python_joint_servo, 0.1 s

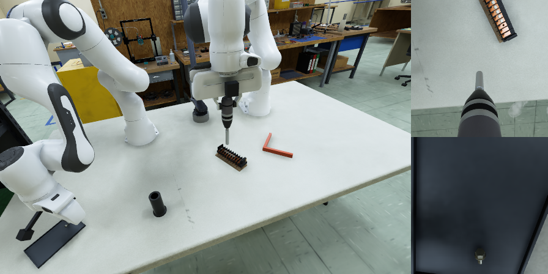R joints -42 27 9 133 -11 21 -165, 490 -628 795, -2 1 -100, -62 -78 0, 8. L joints -80 -19 116 105 18 67 25, 508 -45 1097, 1 0 -100, 9 100 0, 35. Camera 993 -254 1360, -78 21 -59, 31 95 -7
right.servo_j([-0.737, 0.480, 0.154, 2.325, -0.195, 0.366, -2.884])
right.gripper.move(0.008)
left.servo_j([-1.400, -0.330, 2.027, 1.839, 0.315, 1.165, 0.433])
left.gripper.move(0.035)

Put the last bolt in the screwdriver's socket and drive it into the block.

right.servo_j([-0.735, 0.502, 0.148, 2.319, -0.205, 0.350, -2.886])
right.gripper.move(0.006)
left.servo_j([-1.400, -0.329, 2.026, 1.837, 0.314, 1.167, 0.434])
left.gripper.move(0.000)
